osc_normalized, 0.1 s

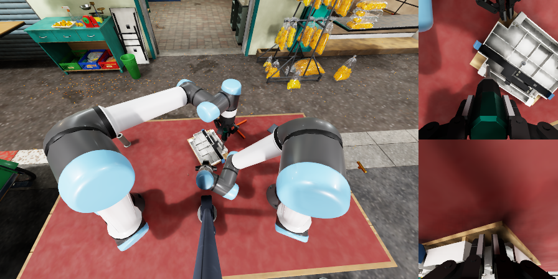R 261 -10 33, 57 -5 -82, 9 100 0, 8. L 366 -121 241, -2 0 -100, 50 87 -1, 33. Camera -89 -5 852, 56 -4 -83, -6 -100 0

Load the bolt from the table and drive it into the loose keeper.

[0.000, 0.000, 0.000, 0.000, 0.000, 0.000, 0.79, 0.005, -0.008, 0.086, 0.000, 0.000, 0.000, 1.00]
